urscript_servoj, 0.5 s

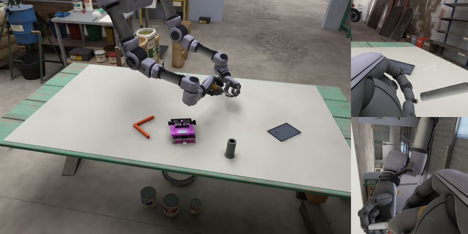R joints 16 -2 66 89 -73 -149, 535 1 173, 67 63 -40, -43 76 48, 25, tips 15 22 124, 22 64 125, 5 61 126, -12 56 122, -30 57 109. L joints 20 -1 55 69 -37 -31, 589 80 91, 16 -74 -66, -98 -2 -20, 0, tips 16 -41 108, 21 -53 109, 5 -45 65, -12 -42 58, -28 -40 52. Torso joints 605. Base. Camera 862 -1166 827, -37 73 -58, 89 46 1
servoj([0.2857, -0.0393, 1.1487, 1.5459, -1.2699, -2.5961]) # right
rq_move(188) # right
set_thumb([0.015, 0.022, 0.124]) # right
set_index([0.022, 0.064, 0.125]) # right
set_middle([0.005, 0.061, 0.126]) # right
set_ring([-0.012, 0.056, 0.122]) # right
set_little([-0.030, 0.057, 0.109]) # right
servoj([0.3432, -0.0237, 0.9663, 1.2027, -0.6412, -0.5390]) # left
rq_move(255) # left
set_thumb([0.016, -0.041, 0.108]) # left
set_index([0.021, -0.053, 0.109]) # left
set_middle([0.005, -0.045, 0.065]) # left
set_ring([-0.012, -0.042, 0.058]) # left
set_little([-0.028, -0.040, 0.052]) # left
set_torso([0.605])
set_base([0.000, 0.000, 0.0000])

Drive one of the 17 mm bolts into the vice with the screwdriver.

servoj([0.2832, -0.0390, 1.1544, 1.5433, -1.2710, -2.5910]) # right
rq_move(226) # right
set_thumb([0.020, 0.061, 0.109]) # right
set_index([0.020, 0.036, 0.113]) # right
set_middle([0.005, 0.052, 0.122]) # right
set_ring([-0.012, 0.055, 0.122]) # right
servoj([0.3422, -0.0242, 0.9667, 1.2022, -0.6412, -0.5392]) # left
set_thumb([0.017, -0.044, 0.108]) # left
set_index([0.021, -0.049, 0.107]) # left
set_ring([-0.012, -0.042, 0.057]) # left
set_little([-0.027, -0.040, 0.052]) # left
set_base([-0.027, -0.011, 0.0319])
